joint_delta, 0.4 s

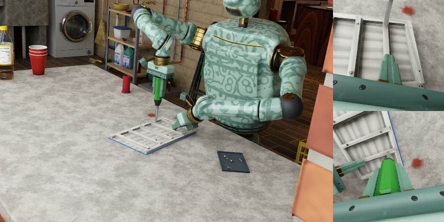R joints 127 31 -111 109 -101 90 -134, 484 -119 909, 0 -1 -100, 0 -100 1, 31. L joints 83 35 -92 103 -89 43 -55, 474 -17 792, -6 -76 -64, -100 9 -1, 0. Torso joints 206. Base. Camera 1642 1023 1415, -69 -64 -34, -70 70 9

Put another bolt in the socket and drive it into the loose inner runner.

R494501498499497494502490 L500499498498499501500500 B500500500
